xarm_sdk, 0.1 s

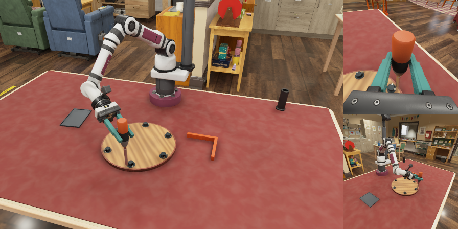R 561 26 164, 52 77 -38, 83 -56 0, 34. Camera 1225 368 724, -81 -22 -54, -27 96 1
arm.set_servo_cartesian([561.2, 26.4, 164.1, -179.6, -67.5, 55.6])
arm.set_gripper_position(365)

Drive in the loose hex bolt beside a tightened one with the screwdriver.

arm.set_servo_cartesian([556.8, 25.1, 162.1, -179.6, -67.5, 55.7])
arm.set_gripper_position(261)
